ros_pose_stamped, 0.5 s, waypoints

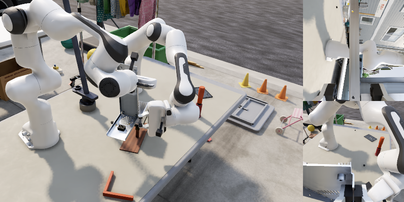R 501 -160 453, -31 90 -32, 95 32 0, 2. L 512 -125 213, -66 -75 -7, 4 -12 99, 44. Camera 1164 -1007 1012, -48 70 -53, 80 59 6
right_pose: {position: {x: 0.5014, y: -0.1600, z: 0.4532}, orientation: {x: -0.474, y: -0.659, z: -0.339, w: 0.476}}
right_gripper: {position: 0.0015}
left_pose: {position: {x: 0.5120, y: -0.1251, z: 0.2132}, orientation: {x: 0.696, y: -0.221, z: -0.276, w: 0.624}}
left_gripper: {position: 0.0440}

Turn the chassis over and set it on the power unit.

right_pose: {position: {x: 0.5013, y: -0.1603, z: 0.4543}, orientation: {x: -0.476, y: -0.657, z: -0.337, w: 0.478}}
right_gripper: {position: 0.0000}
left_pose: {position: {x: 0.4975, y: -0.1402, z: 0.2125}, orientation: {x: 0.697, y: -0.221, z: -0.275, w: 0.624}}
